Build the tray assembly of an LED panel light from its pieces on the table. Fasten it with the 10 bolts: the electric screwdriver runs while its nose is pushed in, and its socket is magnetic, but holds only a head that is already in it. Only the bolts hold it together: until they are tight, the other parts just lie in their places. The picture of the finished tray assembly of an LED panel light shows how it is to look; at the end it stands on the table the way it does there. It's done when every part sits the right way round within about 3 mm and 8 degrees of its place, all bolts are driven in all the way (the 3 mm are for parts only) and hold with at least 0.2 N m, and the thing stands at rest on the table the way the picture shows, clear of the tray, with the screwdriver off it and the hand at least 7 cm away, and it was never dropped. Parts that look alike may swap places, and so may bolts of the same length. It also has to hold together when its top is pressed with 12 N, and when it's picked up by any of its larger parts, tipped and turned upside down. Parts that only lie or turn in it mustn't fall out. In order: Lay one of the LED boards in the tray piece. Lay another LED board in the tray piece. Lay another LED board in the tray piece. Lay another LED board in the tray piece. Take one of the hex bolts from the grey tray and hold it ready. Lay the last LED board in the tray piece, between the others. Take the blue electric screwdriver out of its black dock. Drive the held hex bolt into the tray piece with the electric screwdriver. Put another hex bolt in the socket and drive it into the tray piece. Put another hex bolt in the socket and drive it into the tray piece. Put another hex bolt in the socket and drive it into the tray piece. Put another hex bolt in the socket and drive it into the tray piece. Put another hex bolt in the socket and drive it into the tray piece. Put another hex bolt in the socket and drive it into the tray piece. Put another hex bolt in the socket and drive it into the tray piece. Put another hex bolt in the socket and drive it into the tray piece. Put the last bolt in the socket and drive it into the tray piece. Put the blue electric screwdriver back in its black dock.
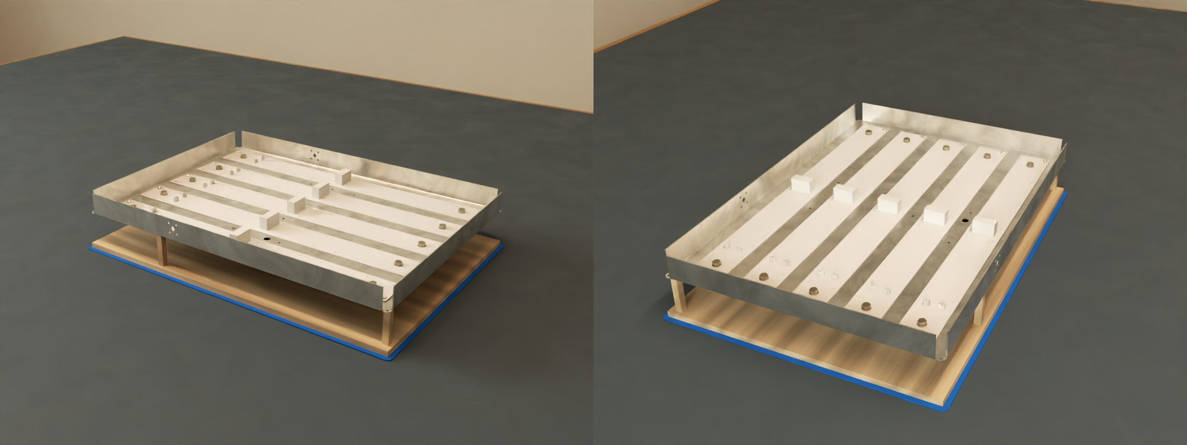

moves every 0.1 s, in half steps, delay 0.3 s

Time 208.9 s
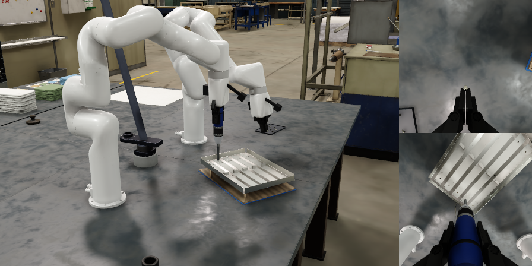C518 R515613631500600500465500407038e428525575 L567643688519596480421502438002e471528709

R497510496 L481482410468558492500
L481484406466558495500
R500510498 L482486412467556499500
R500512500 L480484412465558501500
L480480414464558505500
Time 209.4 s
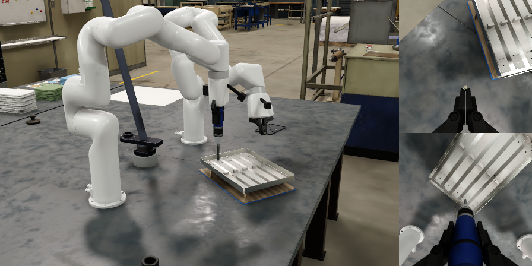C518 R515613631500600500464500407038e428525575 L563639664509585448401501486002e477526716

L480478412465558509500
R498512498 L483476416466556513500
L483478420468556515500
L486484429471552518500
R500512500 L488488441477544517500
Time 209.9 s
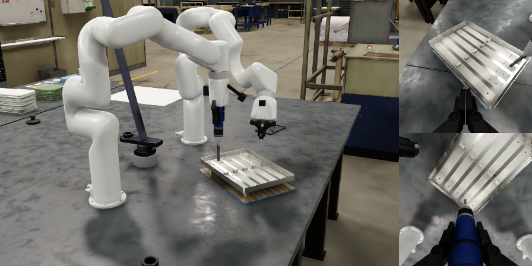C518 R515613631500600500464500407038e428525576 L557634642473566429407501536002e498525714

L494492460484530513500
L499494476491518508500
hold
R498512500
R498512498
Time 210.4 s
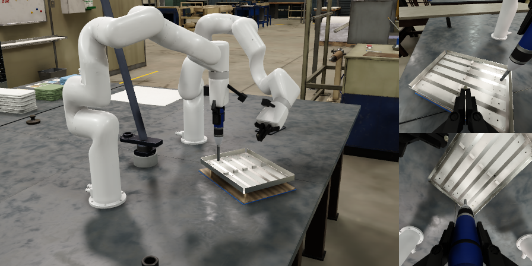C518 R515613631500600499464499407038e428525576 L555631628444549433424500565002e519531709

hold
R498512498
L500500500
hold
hold
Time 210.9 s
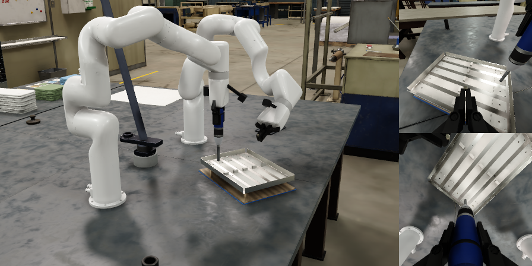C518 R515614631500600500464500407038e428525576 L555631628443548433424500565002e519531709

hold
hold
hold
hold
hold
